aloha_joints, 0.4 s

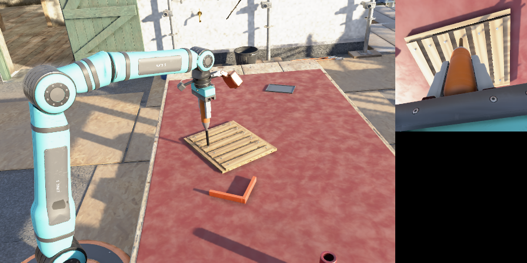R joints -39 8 93 0 79 10, 586 425 178, 1 -1 -100, -48 87 -2, 34. Base. Camera 607 -869 832, -4 87 -49, 100 0 -8
[-0.683, 0.132, 1.627, -0.005, 1.376, 0.181, 0.31, 0.000, 0.000, 0.000]

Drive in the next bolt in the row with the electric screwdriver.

[-0.683, 0.129, 1.640, -0.005, 1.366, 0.181, 0.22, 0.000, 0.000, 0.000]
